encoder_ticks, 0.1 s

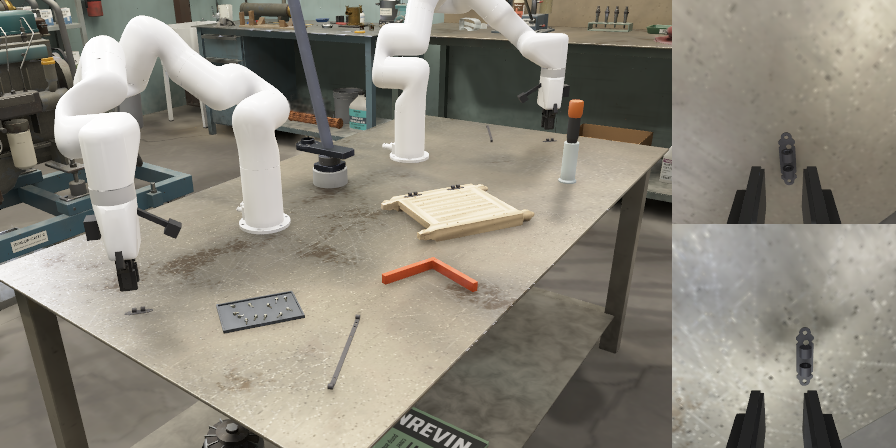R joints 22 -56 -95 129 -65 66 -85, 139 -762 73, 0 0 -100, 77 -64 0, 22. L joints 72 -32 -123 120 -36 48 12, 353 731 72, 0 0 -100, -65 76 0, 22. Camera 1088 -1303 596, -58 71 -39, 78 62 -3
2299,1407,971,3516,1311,2802,1076,22,2869,1689,650,3413,1633,2591,2181,22

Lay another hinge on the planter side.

2299,1407,972,3516,1311,2802,1076,22,2871,1694,646,3415,1639,2588,2210,22
